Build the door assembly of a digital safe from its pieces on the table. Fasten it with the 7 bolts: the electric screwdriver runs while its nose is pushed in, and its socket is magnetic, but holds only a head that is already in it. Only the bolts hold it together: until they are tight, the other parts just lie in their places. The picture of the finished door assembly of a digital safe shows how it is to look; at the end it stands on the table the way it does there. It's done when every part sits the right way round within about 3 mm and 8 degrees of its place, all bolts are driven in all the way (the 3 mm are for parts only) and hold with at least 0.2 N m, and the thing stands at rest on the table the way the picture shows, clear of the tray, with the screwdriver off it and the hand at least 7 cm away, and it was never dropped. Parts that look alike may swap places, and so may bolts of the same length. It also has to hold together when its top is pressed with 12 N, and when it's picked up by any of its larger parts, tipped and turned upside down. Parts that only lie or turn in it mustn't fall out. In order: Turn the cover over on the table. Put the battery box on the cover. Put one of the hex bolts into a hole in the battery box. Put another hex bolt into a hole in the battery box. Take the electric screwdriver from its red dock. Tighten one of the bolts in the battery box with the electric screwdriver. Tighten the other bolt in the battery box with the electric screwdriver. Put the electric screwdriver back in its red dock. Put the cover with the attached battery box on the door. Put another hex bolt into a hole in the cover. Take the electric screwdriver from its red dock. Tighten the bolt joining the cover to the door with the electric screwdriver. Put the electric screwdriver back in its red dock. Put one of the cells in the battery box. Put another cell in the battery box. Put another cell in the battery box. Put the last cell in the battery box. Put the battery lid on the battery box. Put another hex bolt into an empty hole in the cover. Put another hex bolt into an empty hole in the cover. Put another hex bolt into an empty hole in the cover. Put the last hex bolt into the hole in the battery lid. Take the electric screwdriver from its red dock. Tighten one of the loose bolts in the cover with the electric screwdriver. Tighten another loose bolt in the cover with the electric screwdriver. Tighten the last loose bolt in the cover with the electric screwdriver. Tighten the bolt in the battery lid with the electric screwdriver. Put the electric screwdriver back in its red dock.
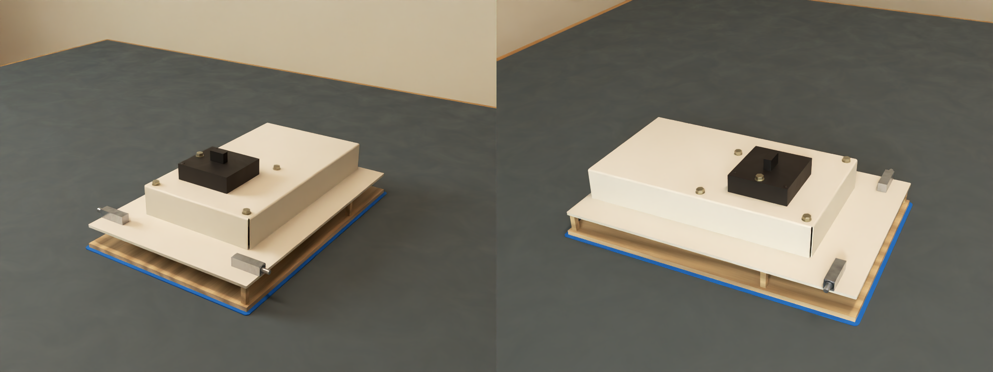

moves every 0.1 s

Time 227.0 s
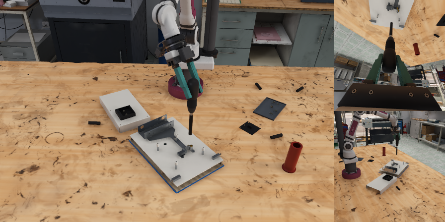C536 R526630444537582455577500564037

R452501522500506500500
R453501523501506500500
R456501525501506501500
R458502527500506501500
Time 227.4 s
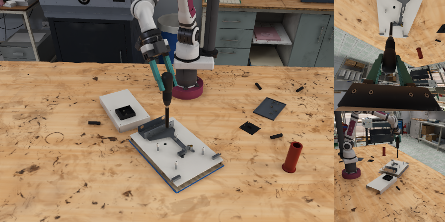C536 R504631456532582452583500556037

R459503529501506500500
R460503531501507500500
R461503533500507501500
R462502535500507501500
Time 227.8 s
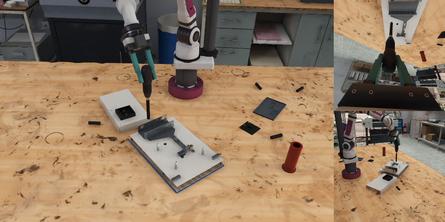C536 R489632468528581449588500548037

R464502537501507500500
R466503538501507500500
R468503540501507500500
R469503540501507501500
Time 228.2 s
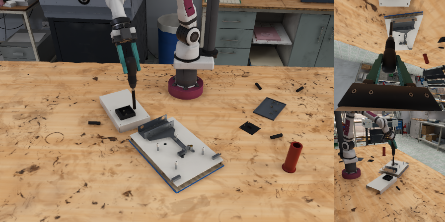C536 R473633486522581446593500538037

R473503539501507501500
R478504536501506500500
R485506525501504500500
R491508514501502500500
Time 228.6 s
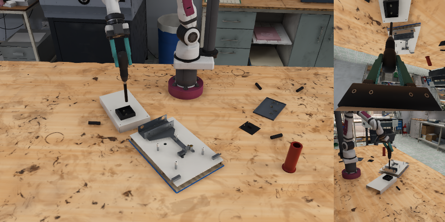C536 R465635499518582445595500531037

R496506506
R498502503500501500500
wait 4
R500500500
hold
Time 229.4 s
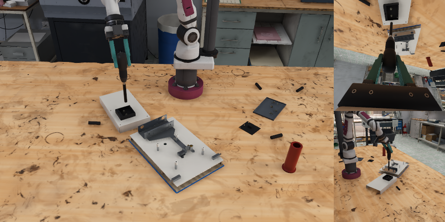C536 R464636500517582445595500530037

hold
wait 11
R499503500
R499510500
R499519501
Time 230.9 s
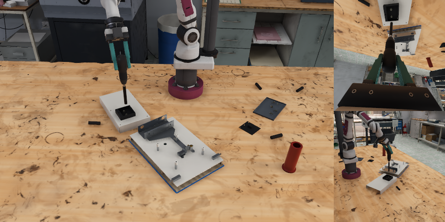C536 R464640500517582445595500530037

R498525501
R499524501
R499518501
R500510501
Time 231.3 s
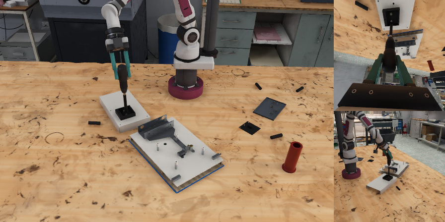C536 R463649500517582445595500530037

R500504501
R501501500
hold
hold
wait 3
